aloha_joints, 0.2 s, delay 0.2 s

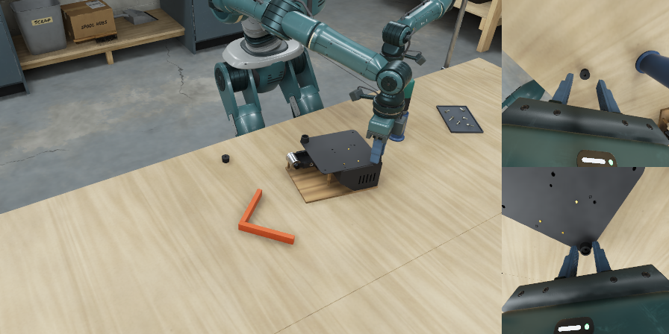R joints 97 4 -126 36 -57 76 -3, 630 -119 102, -1 0 -100, -49 87 0, 28. L joints 77 43 -92 117 76 -84 120, 380 143 53, 0 0 -100, 70 -71 0, 44. Torso joints 333. Base. Camera 1260 -852 794, -67 40 -63, 51 86 0
[1.346, 0.755, -1.610, 2.049, 1.335, -1.473, 2.086, 0.40, 1.688, 0.064, -2.196, 0.627, -0.987, 1.333, -0.060, 0.25, 0.333, 0.000, 0.000, 0.000]

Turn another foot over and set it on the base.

[1.346, 0.755, -1.609, 2.049, 1.335, -1.473, 2.086, 0.40, 1.689, 0.065, -2.195, 0.630, -0.988, 1.332, -0.059, 0.32, 0.333, 0.000, 0.000, 0.000]
